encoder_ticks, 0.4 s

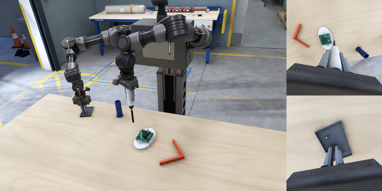R joints 82 61 -114 103 -60 -11 113, 423 -447 17, 0 0 -100, -29 96 0, 8. L joints 115 -4 -111 89 -67 26 -22, 502 -13 266, 0 0 -100, -42 -91 0, 30. Torso joints 738. Base. Camera 1323 507 865, -75 -40 -52, -43 90 -7
2981,2747,746,3222,1365,1928,3332,8,3359,2005,782,3062,1282,2340,1803,30,738,0,0,2048

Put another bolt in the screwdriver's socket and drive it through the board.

2976,2745,746,3216,1371,1927,3328,11,3359,2004,782,3061,1281,2342,1802,20,738,0,0,2048
